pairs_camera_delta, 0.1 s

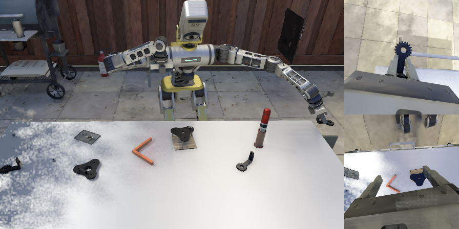R -55 -158 1376, -1 82 57, 98 -10 16, 110. L 824 30 1466, 56 71 43, -10 57 -81, 20. Base. Camera 1685, 1 -82 -58

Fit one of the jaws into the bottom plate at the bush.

R: position x=+0 y=+0 z=+0 | L: position x=-25 y=-4 z=-4 rotation rx=-0.1 ry=-3.7 rz=+2.6 grip=-20 | base forward=+0 left=+0 turn_left=+0.0
